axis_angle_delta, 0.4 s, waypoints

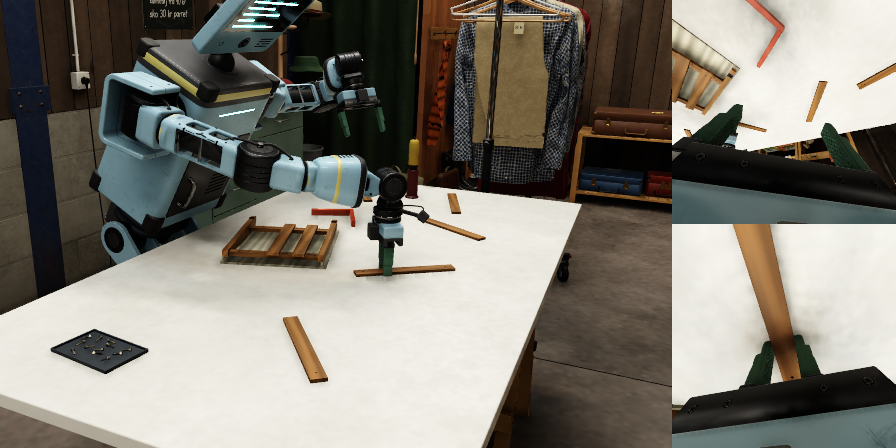R 642 -95 773, 0 0 -100, 60 -80 0, 30. L 406 326 1034, 37 -21 -91, 62 78 8, 110. Base. Camera 1149 -1493 1328, -40 87 -29, 91 42 2

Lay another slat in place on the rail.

right position: 0.0 0.1 1.0; rotation: -0.25 -0.75 -0.61 0.2; gripper: 0.0
left position: 0.8 -0.3 -0.2; rotation: -0.68 -0.36 -0.64 2.3; gripper: 10.5
base: 0.0 0.0 0.0
